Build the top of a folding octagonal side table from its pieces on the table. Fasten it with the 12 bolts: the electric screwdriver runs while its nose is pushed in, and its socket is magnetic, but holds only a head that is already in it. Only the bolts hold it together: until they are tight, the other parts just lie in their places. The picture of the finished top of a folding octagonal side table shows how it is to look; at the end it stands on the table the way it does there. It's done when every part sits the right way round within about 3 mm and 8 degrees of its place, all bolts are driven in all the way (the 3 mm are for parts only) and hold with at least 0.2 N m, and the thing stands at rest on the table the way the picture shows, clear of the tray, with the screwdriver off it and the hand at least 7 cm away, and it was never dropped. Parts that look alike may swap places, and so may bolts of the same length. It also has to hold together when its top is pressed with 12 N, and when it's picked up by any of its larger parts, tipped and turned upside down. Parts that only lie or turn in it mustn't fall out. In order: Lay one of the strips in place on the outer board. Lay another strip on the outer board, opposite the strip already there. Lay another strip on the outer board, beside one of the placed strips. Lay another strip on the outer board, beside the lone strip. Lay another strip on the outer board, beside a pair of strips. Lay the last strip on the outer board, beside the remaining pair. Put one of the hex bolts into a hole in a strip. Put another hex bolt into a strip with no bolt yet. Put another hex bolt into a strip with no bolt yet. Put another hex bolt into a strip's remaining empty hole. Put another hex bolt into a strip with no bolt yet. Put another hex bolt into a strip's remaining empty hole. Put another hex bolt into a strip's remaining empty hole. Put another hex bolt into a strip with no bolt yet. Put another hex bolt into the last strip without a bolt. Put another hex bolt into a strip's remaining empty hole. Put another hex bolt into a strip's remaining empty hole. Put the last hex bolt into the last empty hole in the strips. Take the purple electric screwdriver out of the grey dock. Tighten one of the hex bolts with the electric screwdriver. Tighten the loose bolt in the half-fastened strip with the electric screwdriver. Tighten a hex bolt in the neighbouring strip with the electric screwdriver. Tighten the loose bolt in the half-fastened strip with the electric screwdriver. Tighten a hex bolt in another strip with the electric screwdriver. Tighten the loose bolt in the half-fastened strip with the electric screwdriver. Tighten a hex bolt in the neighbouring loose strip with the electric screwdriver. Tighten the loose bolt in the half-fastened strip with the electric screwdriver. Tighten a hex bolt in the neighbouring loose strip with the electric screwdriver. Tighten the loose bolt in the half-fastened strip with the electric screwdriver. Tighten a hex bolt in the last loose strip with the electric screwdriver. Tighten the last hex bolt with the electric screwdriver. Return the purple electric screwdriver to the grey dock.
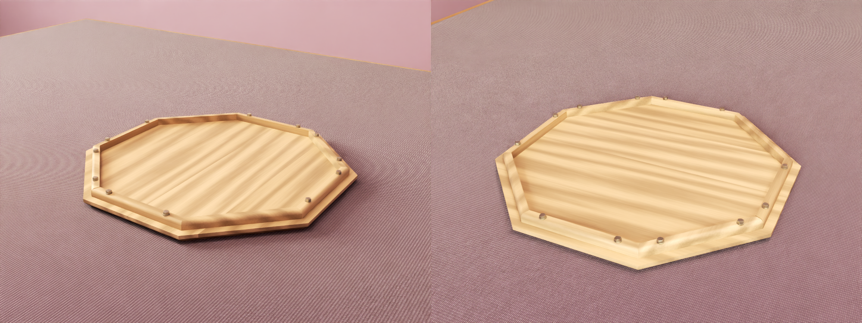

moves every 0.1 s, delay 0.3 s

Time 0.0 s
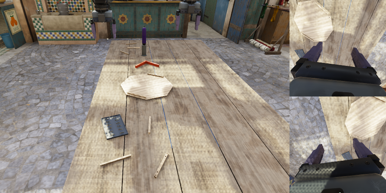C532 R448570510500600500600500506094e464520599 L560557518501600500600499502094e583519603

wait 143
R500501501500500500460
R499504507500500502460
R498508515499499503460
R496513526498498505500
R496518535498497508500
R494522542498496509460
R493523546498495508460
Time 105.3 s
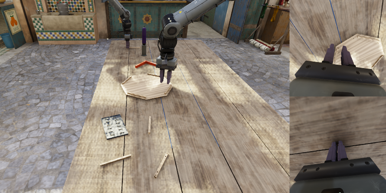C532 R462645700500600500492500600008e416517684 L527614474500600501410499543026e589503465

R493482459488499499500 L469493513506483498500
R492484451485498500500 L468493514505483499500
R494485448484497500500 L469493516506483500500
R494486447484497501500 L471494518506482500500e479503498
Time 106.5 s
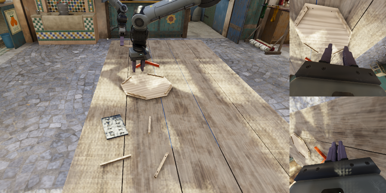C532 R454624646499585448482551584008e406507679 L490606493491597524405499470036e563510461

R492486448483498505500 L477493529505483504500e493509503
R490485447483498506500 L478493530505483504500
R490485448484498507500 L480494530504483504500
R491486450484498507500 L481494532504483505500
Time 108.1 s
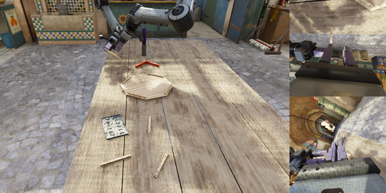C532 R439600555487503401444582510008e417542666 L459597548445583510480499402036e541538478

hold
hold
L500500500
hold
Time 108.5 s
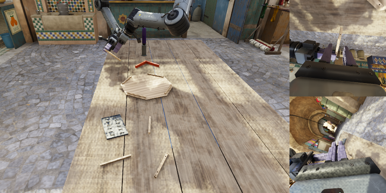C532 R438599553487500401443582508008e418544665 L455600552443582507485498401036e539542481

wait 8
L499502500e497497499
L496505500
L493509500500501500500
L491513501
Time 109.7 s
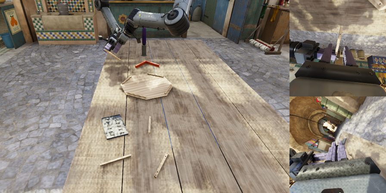C532 R438599553487500401443582508008e417544665 L455600552443582507485498401036e539542481

L491512501
L493511501500501500500
L495508500
L496505500
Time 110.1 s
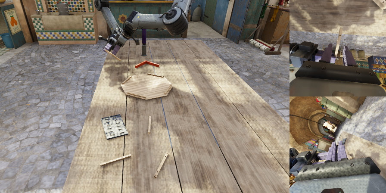C532 R438599553487500401443582508008e418544665 L452604552443582508484498401036e537541482

hold
hold
L500500500500500500464
hold
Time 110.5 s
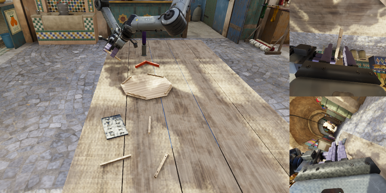C532 R438599553487500401443582508008e418544665 L450608552443582508483498401036e535542483

hold
hold
hold
hold
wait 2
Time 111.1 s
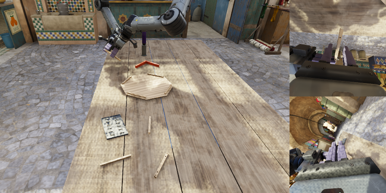C532 R438599553487500401443582508008e418544665 L450608552443582508483498401029e535542483

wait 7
R500500500500500500518
hold
hold
hold
hold
hold
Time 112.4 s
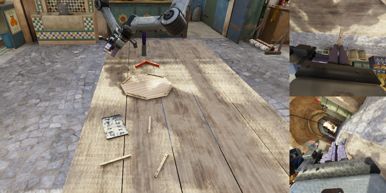C532 R438599553487500401443582508008e417544665 L450608552443582508483498401008e535542483

R500500503
R501500508
R502499515
R503499521
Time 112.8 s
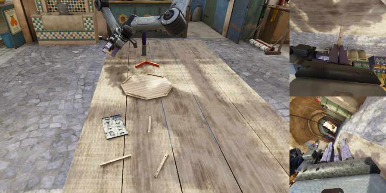C532 R438599553487500401443582508026e417544665 L449608552443582508483498401008e535542483

R504500521
R503500516
R502500509
R501500504
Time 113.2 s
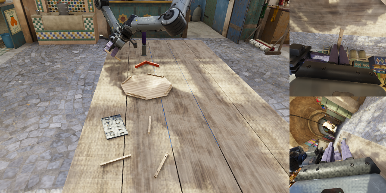C532 R439599559487500401443582508026e417541668 L450608552443582508483498401008e535542483

R500500501
hold
hold
hold
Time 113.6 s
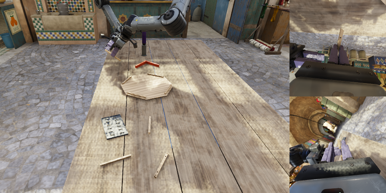C532 R440599564487500401443582508026e418540669 L450608552443582508483498401008e535542483

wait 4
L503500499500501499500
L509500495500503498500
L517500490499506497500e510491489
L529501484498510495500
L539503480498513492500
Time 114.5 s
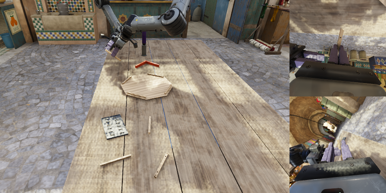C532 R440599564487500401443582508026e418540669 L451608552444582509482498402008e535542483

L546506479498515491500e524480480
L548509480497516491500
L548512481496516491500
L548514483496516492500
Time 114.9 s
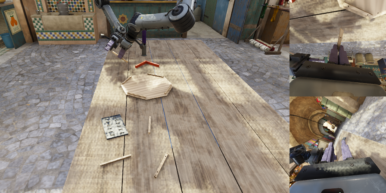C532 R440599564487500401443582508026e418540669 L464609544454587515466498406008e543537476

L548515485495517492500e521487491
L549516485494517492500
L549516486494516493500
L549516487494516493500e519493496
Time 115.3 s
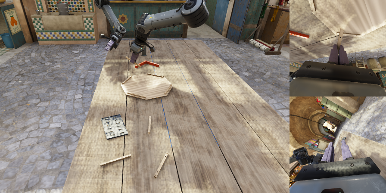C532 R440599564487500401443582508026e418540669 L486614536469593519443498418008e555530470

L548517489494516493500
L546518490493516494500
L546519493492516494500
L545521495492516495500e513502503
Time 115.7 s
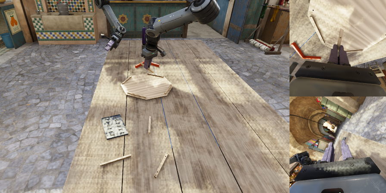C532 R440599564487500401443582508026e418540669 L507621530484597516424499435008e564526467

L543523496493515496500
L538522497493513497500e524510509
L527517499495509498500
L515510500497505499500
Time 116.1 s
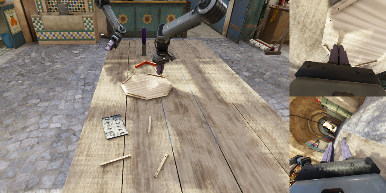C532 R440599564487500401443582508026e418540669 L527630528495600508410499456008e571526468

L506505499498503499500e507504504
L503502499
L501501500
hold
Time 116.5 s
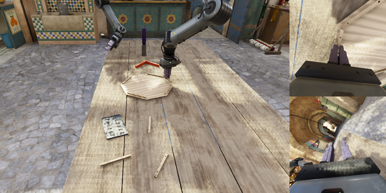C532 R440599564487500401443582508026e418540669 L537637527499600501405499467008e578529471

hold
hold
hold
hold
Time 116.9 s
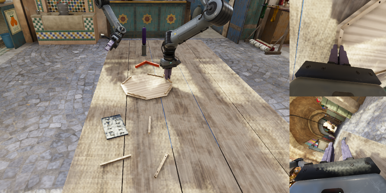C532 R440599564487500401443582508026e418540669 L538637527499600501405500468008e580530472

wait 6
L501501500
L502502501
L502503501
L501505500
L500505500
L500504501
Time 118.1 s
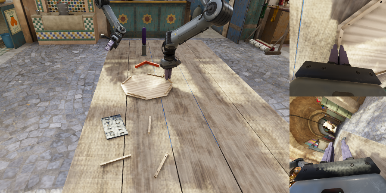C532 R440599564487500401443582508026e418540669 L538638528499600501405500468008e580530472

L499503500
L499503499
L498502499
L498502500
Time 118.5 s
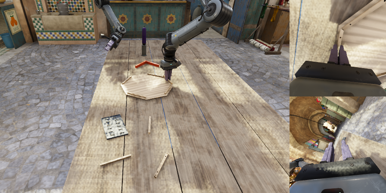C532 R440599564487500401443582508026e418540669 L538640528499600501405500468008e580531472

L499502500
L499503500
L500503500
L500503499
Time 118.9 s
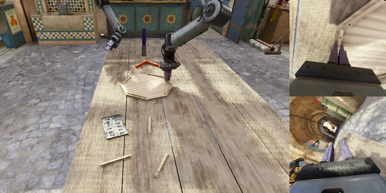C532 R440599564487500401443582508026e418540669 L538641527499600501405500468008e579531472

L501503499
L500503499
L500505499
L500506499
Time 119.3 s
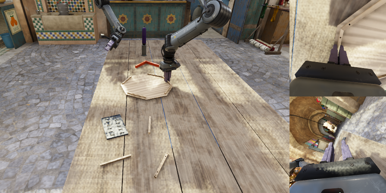C532 R440599564487500401443582508026e418540669 L538642527499600501405500468008e579532473

L500500500
hold
hold
hold
hold
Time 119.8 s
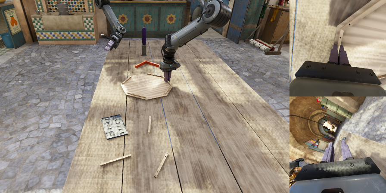C532 R440599564487500401443582508026e418540669 L538642527499600501405500468008e579532473

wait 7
L500500500500500500518
L500500499
hold
hold
hold
L500500500
hold
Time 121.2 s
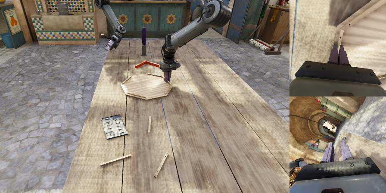C532 R440599564487500401443582508026e418540669 L538642527499600501405500468008e579532473

hold
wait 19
L500497500
L500493500500500501503
L500488498500499500500
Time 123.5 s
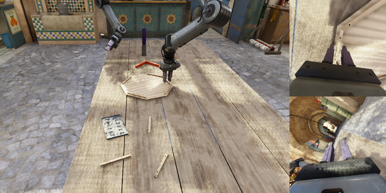C532 R440599564487500401443582508026e418540669 L538642527499600501405500468026e579532473

L501482496500497500500
L499482491500493500500
L500486484500489500495
L500490480500485500500
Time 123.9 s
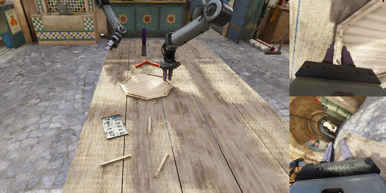C532 R440599564487500401443582508026e418540669 L538639527499600501406499467026e580530472

L500493477500483500500
L500495476500482500505
L499495474500482500500
L499495475500482499500e507488498
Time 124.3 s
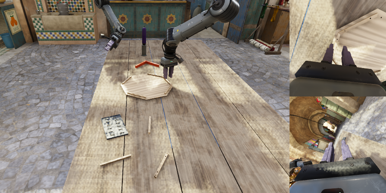C532 R440599564487500401443582508026e418540669 L538632520499600501412499452029e586525471

L499496475500482499500
L499496475500482500500
L500497476500482500500
L500498476500482500500
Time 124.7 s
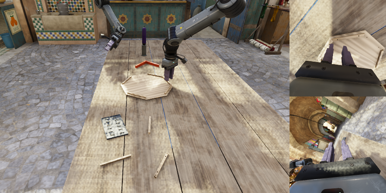C532 R440599564487500401443582508026e418540669 L538630509499600501429500430028e591520471

L500499476500482500500
L500500475500482500500
L500500475500482500500
L499500475500482500500
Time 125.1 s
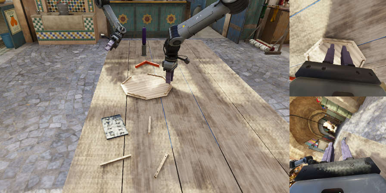C532 R440599564487500401443582508026e418540669 L538628498499600500451500413024e595516471

L498500475500482500500e499495497
L498500475500482500500
L499500475499482500500
L500500475500482500500
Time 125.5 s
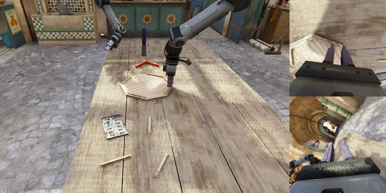C532 R440599564487500401443582508026e418540669 L538628487499600500478500403024e597514471

L500501476500482500500
L500501475500482500500
L500501476500482500500
L500500476500482500500
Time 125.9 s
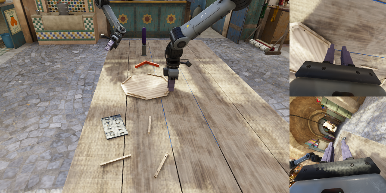C532 R440599564487500401443582508026e418540669 L538628476499600500506500400024e597512470

L500500476500482500500
L499500476500482500500
L499500476500482499500
L499501475500482499500
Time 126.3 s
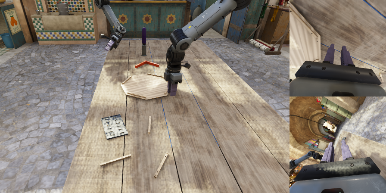C532 R440599564487500401443582508026e418540669 L539629465499600499533500406024e596512470

L499502476500482500500
L500502476500482500500e493500497
L501503475500482500500
L499503474499482500500
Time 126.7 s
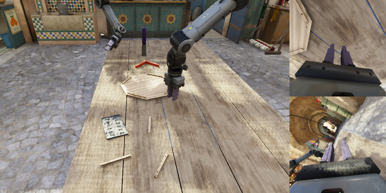C532 R440599564487500401443582508026e418540669 L539629454500600500559500419024e594513469

L499503475499482500500
L500504476500482500500
L500505476500482500500
L500506475500482500500
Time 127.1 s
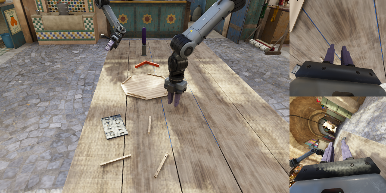C532 R440599564487500401443582508026e418540669 L539630443500600499579500439024e590514468

L499506476500482500500
L500505477500482500500
L500505478499483500500
L500505482499487500500
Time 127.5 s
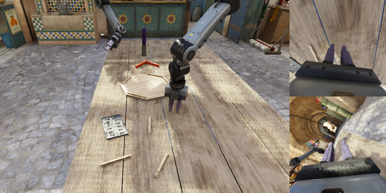C532 R440599564487500401443582508026e418540669 L539632433500600499593500463024e584518467

L500504489500492500500
L500502494500495500500
L500501497
L500500498
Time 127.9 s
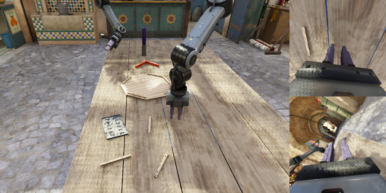C532 R440599564487500401443582508026e418540669 L539634424500600499599500487024e578521467

hold
hold
hold
hold
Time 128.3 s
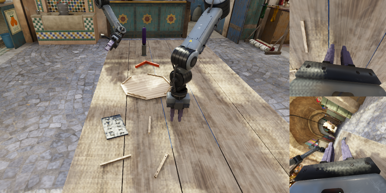C532 R440599564487500401443582508026e418540669 L539635422500600499600500492024e576522467

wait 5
L499501501500500500508
L492502505
L483503509e491500499
L473504514
L466504518
L463505521
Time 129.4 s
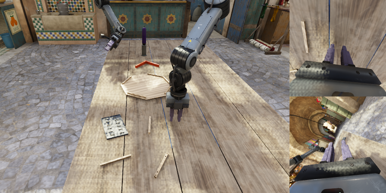C532 R440599564487500401443582508026e418540669 L537635423500600499600500491024e575522467

L464504520
L467505519
L471506516
L480509510
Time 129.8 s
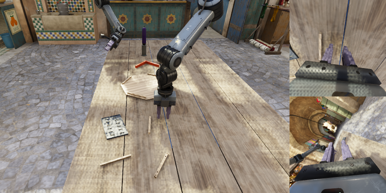C532 R440599564487500401443582508026e418540669 L523637430500600499600500491032e569524467

L491512505
L498511502
L500508500
L499504500500501500500
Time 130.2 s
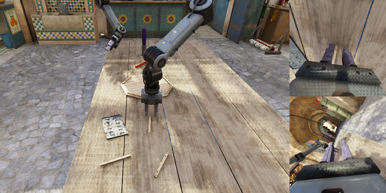C532 R440599564487500401443582508026e418540669 L511640437500600499600500492032e560528469

hold
hold
L501500499500500500468
hold
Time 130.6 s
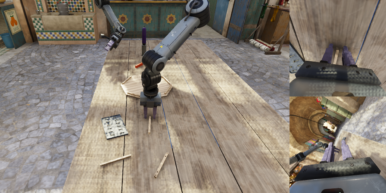C532 R440599564487500401443582508026e418540669 L510644438500600499600500491032e558530470

hold
hold
hold
hold
